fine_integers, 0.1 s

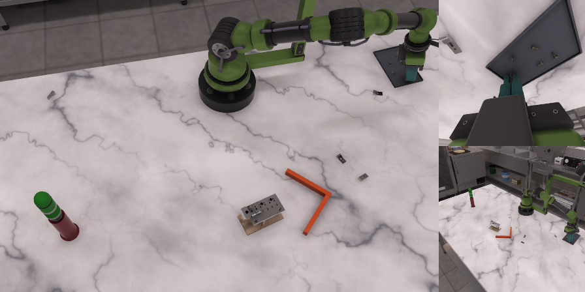R 71 554 22, 10 20 -98, -90 44 0, 6. Camera 816 -187 1096, -49 10 -86, 20 98 0
7147,55398,2212,-15596,25015,1716,602

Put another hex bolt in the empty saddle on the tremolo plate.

7374,55036,3809,-15336,25090,1781,0
